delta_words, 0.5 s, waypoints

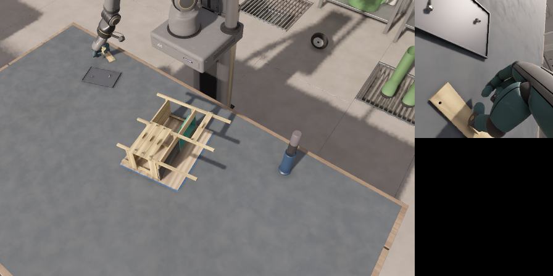R -468 1117 1295, 1 94 33, -82 20 -53, 5, tips 15 27 90, 15 52 91, 5 37 62. Base. Camera 1138, 1 81 59, 100 -1 0

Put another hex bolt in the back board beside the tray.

R right 39 up 6 near 107 tipnear 23 ccw 9 tipright 4 close 1t500500500i500500500m500500500
